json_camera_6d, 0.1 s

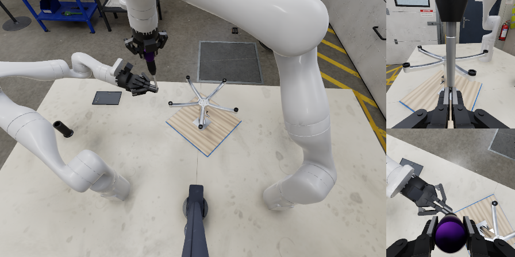R -155 -265 626, -16 17 97, 93 -32 20, 36. L -178 -175 790, 95 30 7, -22 84 -50, 2. Camera 1570, 0 -51 -86
{"right": {"position": [-0.155, -0.265, 0.626], "rotation": [-0.341, -0.934, 0.106, 0.927, -0.315, 0.204], "gripper": 0.036}, "left": {"position": [-0.178, -0.175, 0.790], "rotation": [0.206, -0.460, -0.864, -0.224, 0.837, -0.499], "gripper": 0.002}}

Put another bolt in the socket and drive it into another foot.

{"right": {"position": [-0.155, -0.264, 0.627], "rotation": [-0.342, -0.933, 0.110, 0.927, -0.316, 0.202], "gripper": 0.027}, "left": {"position": [-0.178, -0.174, 0.789], "rotation": [0.204, -0.460, -0.864, -0.224, 0.838, -0.498], "gripper": 0.000}}
